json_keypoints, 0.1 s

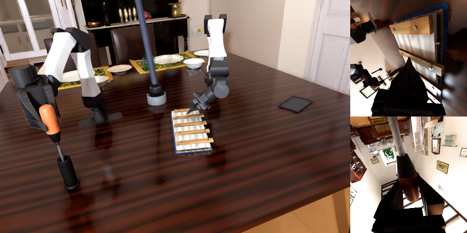R 487 -438 220, 93 37 0, -37 93 0, 37. L 271 64 41, -21 -77 -61, 61 38 -69, 0. Camera 1188 -324 542, -84 29 -46, 36 93 -7
{"right": {"points": [375.4, -482.1, 219.1, 497.4, -464.5, 219.7, 476.5, -411.6, 219.4]}, "left": {"points": [296.5, 156.1, 113.4, 277.4, 67.8, 33.7, 265.1, 60.2, 47.6]}}

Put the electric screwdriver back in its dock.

{"right": {"points": [375.1, -481.9, 194.6, 495.3, -459.6, 195.2, 478.1, -416.0, 195.0]}, "left": {"points": [296.2, 159.0, 128.9, 277.4, 71.6, 48.2, 265.1, 63.5, 62.4]}}
